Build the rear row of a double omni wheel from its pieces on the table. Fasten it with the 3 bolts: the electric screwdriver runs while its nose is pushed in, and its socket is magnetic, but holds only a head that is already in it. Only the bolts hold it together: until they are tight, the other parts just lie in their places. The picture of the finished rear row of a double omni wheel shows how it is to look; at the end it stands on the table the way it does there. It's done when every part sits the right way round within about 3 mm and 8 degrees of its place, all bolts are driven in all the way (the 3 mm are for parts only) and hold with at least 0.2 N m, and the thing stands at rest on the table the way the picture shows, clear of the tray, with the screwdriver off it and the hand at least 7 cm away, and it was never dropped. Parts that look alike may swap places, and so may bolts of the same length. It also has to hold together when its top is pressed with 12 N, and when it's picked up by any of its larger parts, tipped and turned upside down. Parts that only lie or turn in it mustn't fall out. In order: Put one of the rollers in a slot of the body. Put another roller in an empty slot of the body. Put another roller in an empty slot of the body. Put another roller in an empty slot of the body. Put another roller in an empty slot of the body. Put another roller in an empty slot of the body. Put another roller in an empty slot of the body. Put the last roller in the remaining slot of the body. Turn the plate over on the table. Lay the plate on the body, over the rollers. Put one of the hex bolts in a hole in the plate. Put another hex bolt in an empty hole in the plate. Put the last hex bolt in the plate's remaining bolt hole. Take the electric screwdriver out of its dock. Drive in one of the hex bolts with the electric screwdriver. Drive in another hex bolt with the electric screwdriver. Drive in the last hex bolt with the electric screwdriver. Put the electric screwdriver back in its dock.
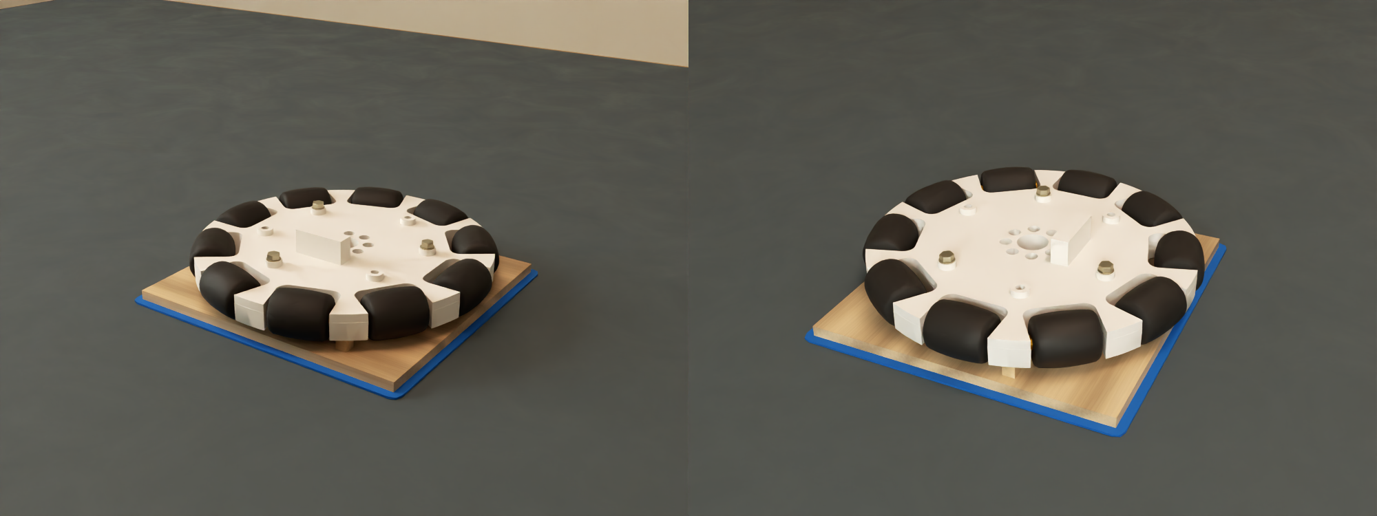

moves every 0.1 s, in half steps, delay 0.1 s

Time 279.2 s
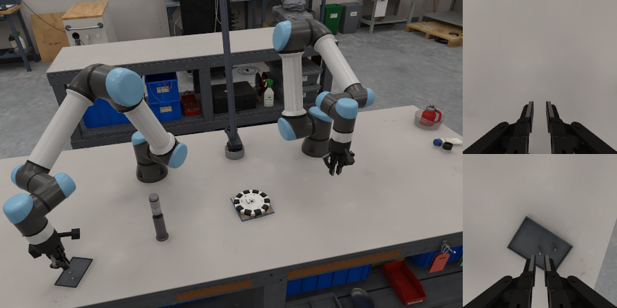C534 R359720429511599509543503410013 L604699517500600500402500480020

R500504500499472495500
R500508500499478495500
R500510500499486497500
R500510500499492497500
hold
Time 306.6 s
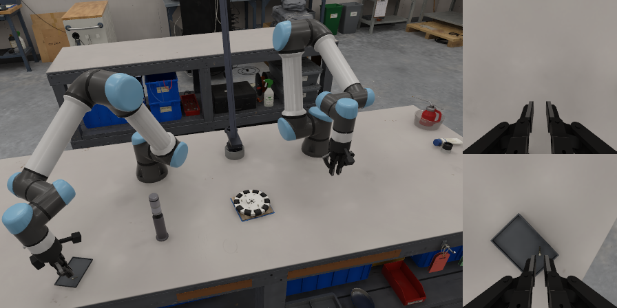C534 R363722423513599511561500421013 L604699517500600500402500480020

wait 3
R500506500500502500500
R499520502500506500500
R499528502500506500500
R500526500498504499500
R500518500
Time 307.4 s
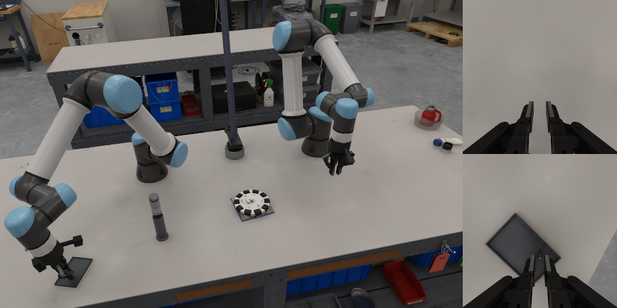C534 R363725423513599510559501419013 L604699517500600500402500480020

R500512500
R500508500
R500506500
R500504500
hold
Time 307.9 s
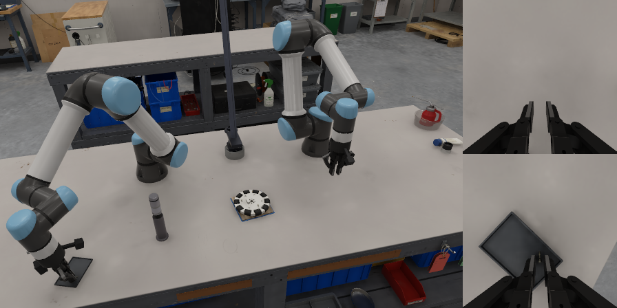C534 R363729423514599510558500418013 L604699517500600500402500480020

R500504500500500500487
hold
hold
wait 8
R501498503
R504486505502502501500
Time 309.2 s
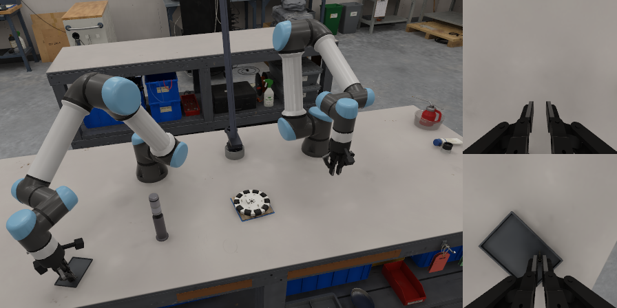C534 R363729423514599509558500418006 L604699517500600500402500480020

R516472508502504504500
R544466513505508510500
R572468520507510516500
R590472524508514521500
R600476528510516522500
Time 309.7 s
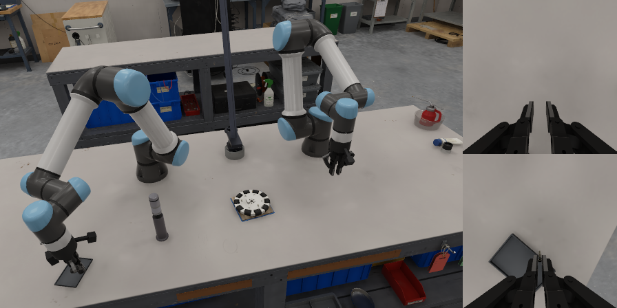C534 R375722427506599513552508415006 L604699517500600500402500480020

R603480530510516522500
R602482532508516521500
R604484533507516523500
R602486532507514523500
R601490531507514523500
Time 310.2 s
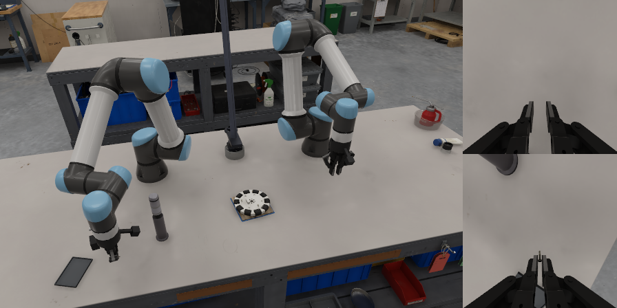C534 R402716435487597520535523409006 L604699517500600500402500480020

R602490532505516522500
R600490532505516522500
R600488535504516524500
R596490539504514524500
R595490544504514524500
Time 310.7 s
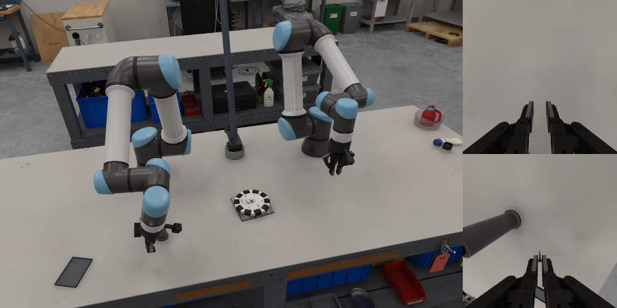C534 R430713444469591527515533407006 L604699517500600500402500480020

R598492547503516525500
R598492547502516524500
R596494549502514524500
R595496555503514525500
R592496560502514527500
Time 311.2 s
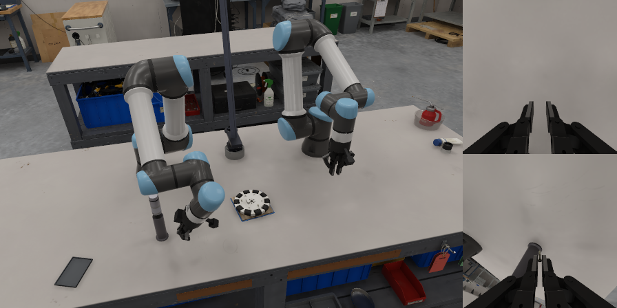C534 R456711457453582533494535406006 L604699517500600500402500480020

R586496562501514526500
R585498561499514525500
R585500561501514526500
R580502560501512526500
R578504564498512527500
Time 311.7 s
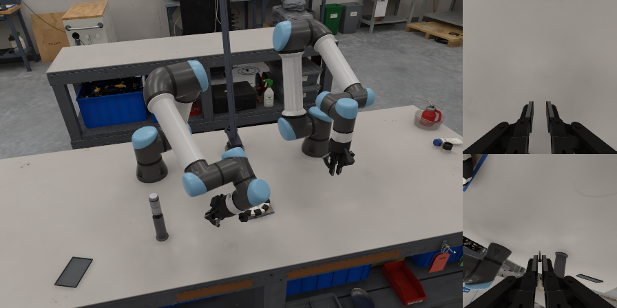C534 R480710474438568539475530408006 L604699517500600500402500480020

R578504568498512527500
R579506574498510527500
R575504573498510527500
R573504577497510528500
R571504576498510527500
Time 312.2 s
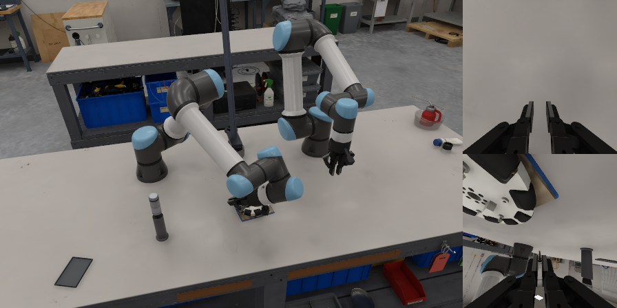C534 R501711493426553542461518410006 L604699517500600500402500480020

R573506577498508527500
R574512575498508527500
R569520568496508526500
R560526555496506521500
R545528541500506516500
